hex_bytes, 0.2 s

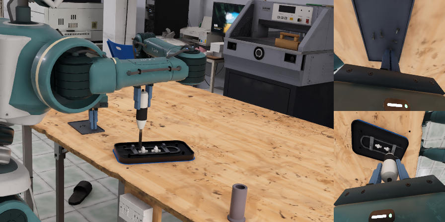R -56 409 1453, 0 100 1, -68 1 -74, 37. L -254 576 1688, 7 99 -16, 92 0 40, 2. Base. Camera 592, 2 28 96, 100 -6 0

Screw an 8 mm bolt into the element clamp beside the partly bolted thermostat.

8147F3814800800800FFA800800800800800800F94800800800
